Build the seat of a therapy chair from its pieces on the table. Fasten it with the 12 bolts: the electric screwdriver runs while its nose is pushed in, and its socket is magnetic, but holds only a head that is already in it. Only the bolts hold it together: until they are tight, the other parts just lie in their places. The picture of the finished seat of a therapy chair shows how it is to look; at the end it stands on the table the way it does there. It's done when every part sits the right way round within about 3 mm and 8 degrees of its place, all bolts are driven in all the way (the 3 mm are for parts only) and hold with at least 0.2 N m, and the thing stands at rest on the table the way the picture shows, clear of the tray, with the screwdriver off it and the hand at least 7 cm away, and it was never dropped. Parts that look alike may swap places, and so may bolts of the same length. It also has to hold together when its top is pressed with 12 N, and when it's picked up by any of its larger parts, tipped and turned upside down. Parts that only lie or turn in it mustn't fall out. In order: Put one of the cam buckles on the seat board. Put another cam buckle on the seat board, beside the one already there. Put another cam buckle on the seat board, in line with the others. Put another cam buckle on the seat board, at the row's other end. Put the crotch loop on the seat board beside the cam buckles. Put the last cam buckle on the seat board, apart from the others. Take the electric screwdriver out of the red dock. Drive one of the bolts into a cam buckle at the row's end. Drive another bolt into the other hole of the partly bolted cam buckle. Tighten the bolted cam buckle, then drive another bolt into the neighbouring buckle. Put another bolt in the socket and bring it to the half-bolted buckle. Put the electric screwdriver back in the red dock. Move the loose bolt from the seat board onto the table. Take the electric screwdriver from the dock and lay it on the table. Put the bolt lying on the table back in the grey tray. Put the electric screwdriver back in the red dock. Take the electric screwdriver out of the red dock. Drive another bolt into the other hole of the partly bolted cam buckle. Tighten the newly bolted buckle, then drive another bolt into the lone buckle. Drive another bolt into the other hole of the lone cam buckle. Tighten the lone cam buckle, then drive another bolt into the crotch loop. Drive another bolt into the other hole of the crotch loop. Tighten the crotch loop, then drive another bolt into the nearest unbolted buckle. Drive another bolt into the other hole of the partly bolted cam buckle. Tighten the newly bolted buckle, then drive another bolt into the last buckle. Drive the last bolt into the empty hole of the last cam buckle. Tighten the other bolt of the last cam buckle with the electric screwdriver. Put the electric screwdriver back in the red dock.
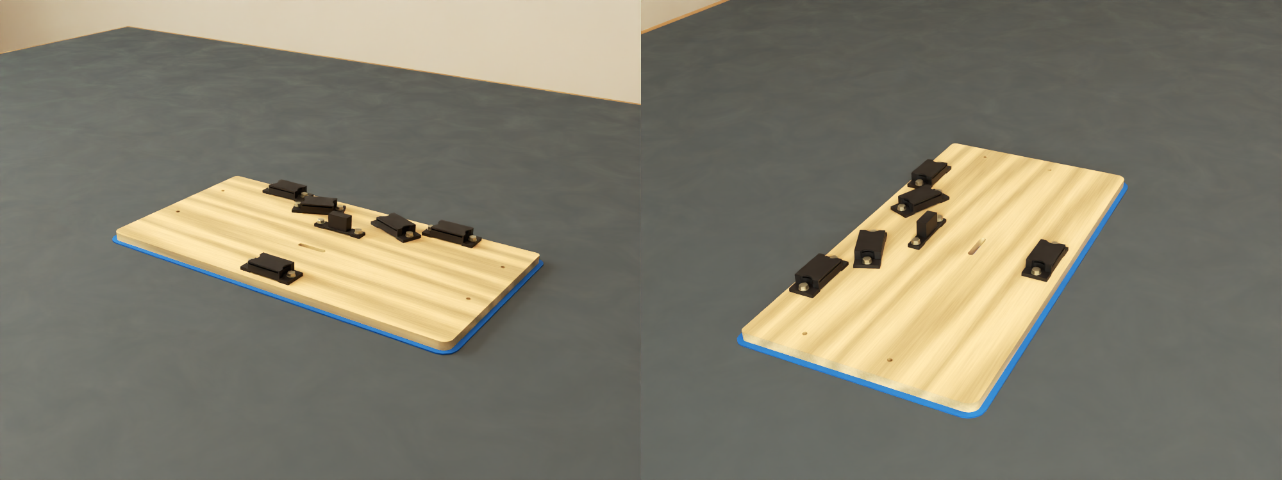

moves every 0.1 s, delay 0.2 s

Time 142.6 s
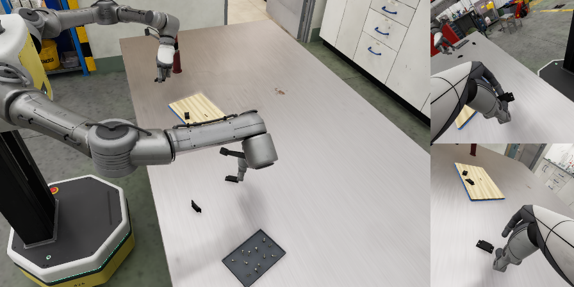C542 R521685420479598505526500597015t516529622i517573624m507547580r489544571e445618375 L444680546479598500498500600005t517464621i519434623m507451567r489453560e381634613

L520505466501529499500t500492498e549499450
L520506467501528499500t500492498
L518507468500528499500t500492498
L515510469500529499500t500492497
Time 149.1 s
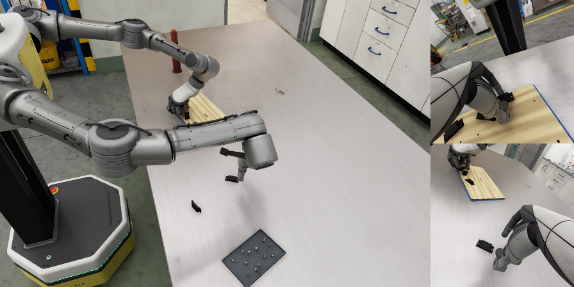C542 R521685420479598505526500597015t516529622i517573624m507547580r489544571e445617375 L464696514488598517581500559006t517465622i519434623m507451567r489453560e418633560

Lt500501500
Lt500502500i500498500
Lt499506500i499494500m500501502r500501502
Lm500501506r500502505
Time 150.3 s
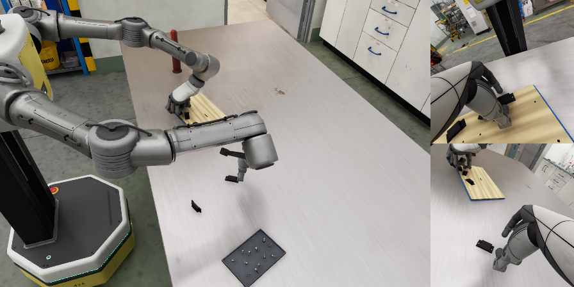C542 R521685420479598505526500597015t516529622i517573624m507547580r489544571e445618375 L464693514488598517581499559016t516472622i518427623m507453580r489456570e419630560

L504483492
L503488496
L502493498
hold
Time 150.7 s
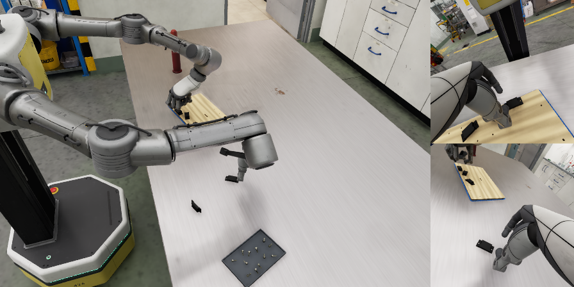C542 R521686420479598505526500597015t516529622i517573624m507547580r489544571e445618375 L466686511488598517581500559016t516472622i518427623m507453580r489457571e420626557

hold
hold
hold
hold
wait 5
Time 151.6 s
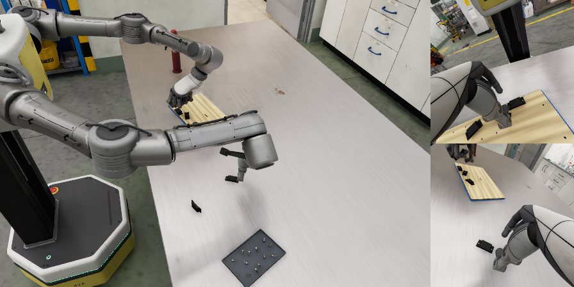C542 R521685420479598505526500597015t516529622i517573624m507547580r489544571e445618375 L467685511488598517581500559016t516472622i518427623m507453580r489457571e421626556

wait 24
L499499502t500499500i500501500
L501497508500497500500t501496500i501504500
L504495516500493500500
L509494529500488500500t500496500i500504500
L513493540500483500500t500499500i500501500e496494516
L515491546500481499500t500496499i500504499m500500499r500500499
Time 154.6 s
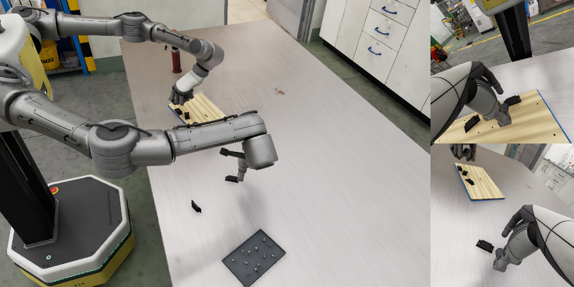C542 R521685420479598506526500597015t516529622i517573624m507547580r489544571e445618375 L469684518486598516575500567010t517468622i518430623m507453580r489457571e420625560

L514490548500480499500t500492498i501508497m500500496r500500497
L511492550500480500500t500491498i501509497
L510493551500480500500t500492498i501507497m500500497r500500497
L508493551500480499500t499505502i499495503m500500502r500500503e494494517
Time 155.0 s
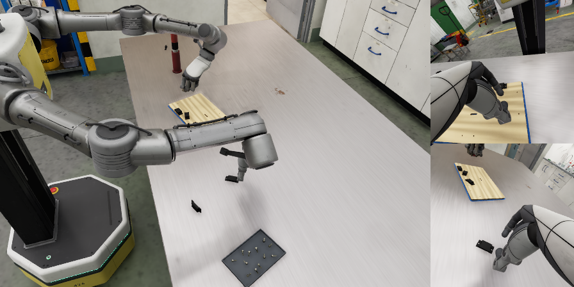C542 R521685420479598505526500597015t516529622i517573624m507547580r489544571e445617375 L476680539482598511551500586000t518461620i519437621m507453576r489456569e417622570

L505493551500480499500
L503494551501480500500
L503495550501480500500m499500502
L501494552500480499500
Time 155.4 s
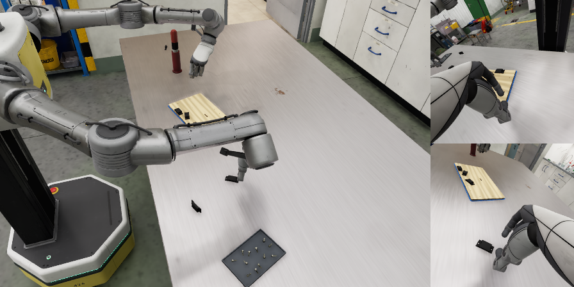C542 R521685420479598505526500597015t516529622i517573624m507547580r489544571e445617375 L479678561480598505523500597006t517465622i518433624m507453578r489457571e412620580

L498494554500479499500m500500502
L494495554500479500500e491494516
Re503502505 L491496553501479500500
L488497552501478499500
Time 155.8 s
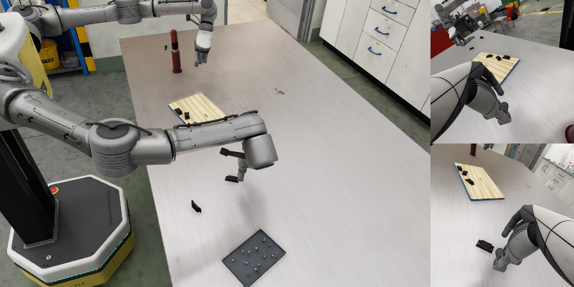C542 R521686420479598505526500597015t516529622i517573624m507547580r489544571e445618375 L479676584479598498491500600007t517466622i518432624m507453580r489456572e407618589

L483499551500478499500
L478502550500478500500
L474501546500478500500
L469500542500478499500
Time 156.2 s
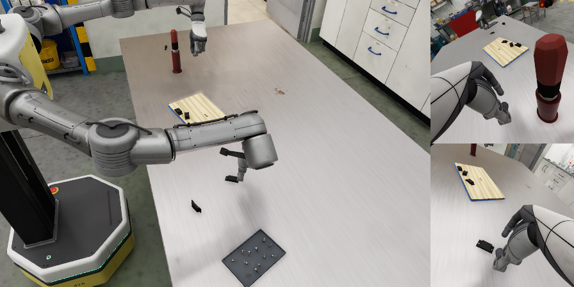C542 R521685420479598505526500597015t516529622i517573624m507547580r489544571e445617375 L473676606481598492459499591007t517466622i518432624m507453580r489456572e395617605

L466499540500478499500
L467500542500479499500
L470503543500479499500e463497520
Re502502504 L473504544499479500500
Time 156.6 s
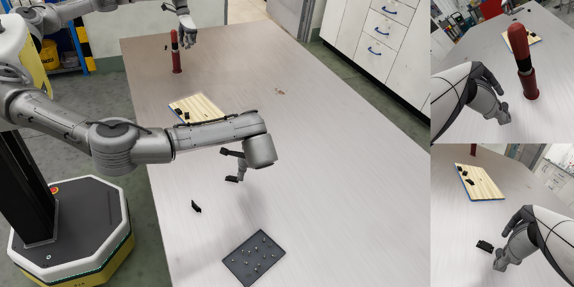C542 R521685420479598505526500597015t516529622i517573624m507547580r489544571e445617375 L459676625485598487431499573007t517466622i518432624m507453580r489456572e372617622

L473504545499479500500e471497512
L473506544500479500500
L473504544501478499500
L473508544500478500500
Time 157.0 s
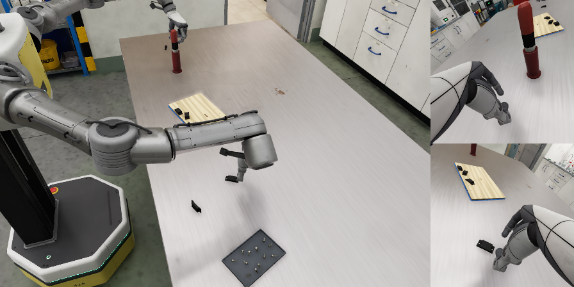C542 R521685420479598505526500597015t516529622i517573624m507547580r489544571e445616376 L448678644490598482412500547007t517466622i518432624m507453580r489456572e357615628

L474508544500479500500
L474508543501480500500e484499504
L475507539501481500500
L481504529501485500500
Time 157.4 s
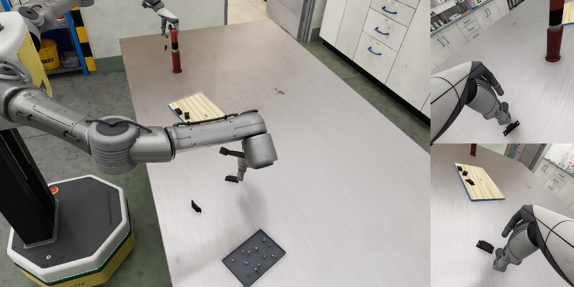C542 R521685420479598505526500597015t516529622i517573624m507547580r489544571e445616376 L437682663496598479401499516007t517466622i518432624m507453580r489456572e346615631

L488502518501490500500
L494500508
hold
hold
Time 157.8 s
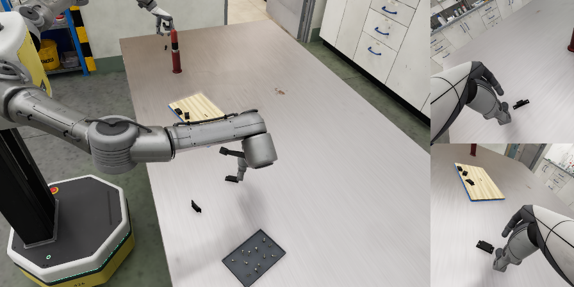C542 R521685420479598505526500597015t516529622i517573624m507547580r489544571e445616376 L431684673499598479400500500007t517466622i518432624m507453580r489456572e342614631

hold
hold
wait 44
R495503501
R490509502
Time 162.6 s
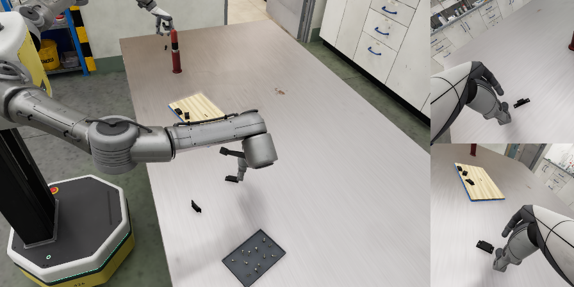C542 R521685420479598505526500597015t516529622i517573624m507547580r489544571e445616376 L431684673499598480400499501007t517466622i518432624m507453580r489456572e342614631

R486515503
R483520504
R487521503
R493520501
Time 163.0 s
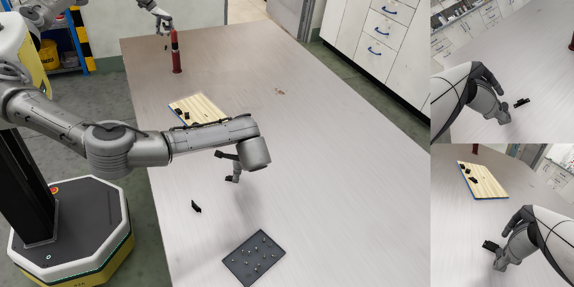C542 R516692422479598505526501597015t516529622i517573624m507547580r489544571e443618372 L431684673499598480400499501007t517466622i518432624m507453580r489456572e342614631

R498514501
R500508500
R500503500
hold
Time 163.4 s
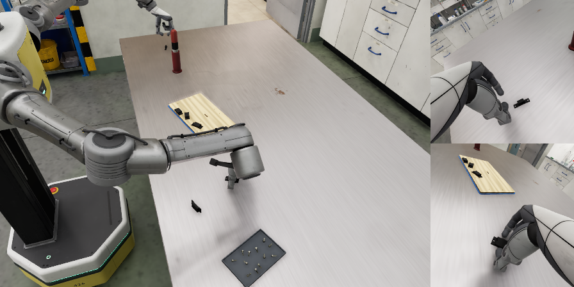C542 R514698423479598505526500597015t516529622i518573624m507547580r489544571e442622372 L431684673499598480400499501007t517466622i518432624m507453580r489456572e342614631

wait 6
Rt500502500i500498500
Rt501505500i501496500
hold
Rt501504500i501496500
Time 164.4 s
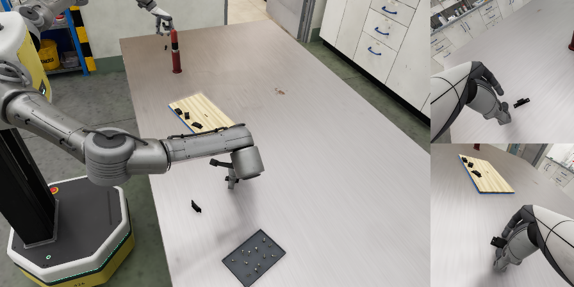C542 R515698423479598505526500597013t516530622i518571623m507547580r489544571e442622372 L431684673499598480400499501007t517466622i518432624m507453580r489456572e342614631

Rt501504501i500496501
Rt501504501i500496501
Rt501504501i500496501
Rt500502499i500498499
